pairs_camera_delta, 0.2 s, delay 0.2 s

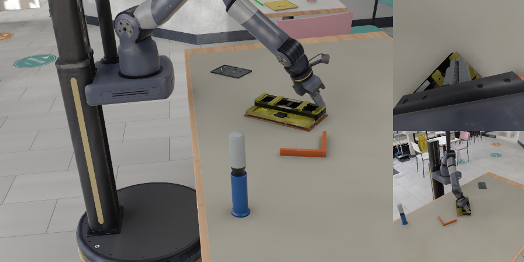R 403 -92 1705, 54 66 53, 38 38 -85, 6. Base. Camera 763, -8 -89 -44

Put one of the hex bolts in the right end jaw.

position x=+1 y=+1 z=+0 grip=+15 | base forward=+0 left=+0 turn_left=+0.0
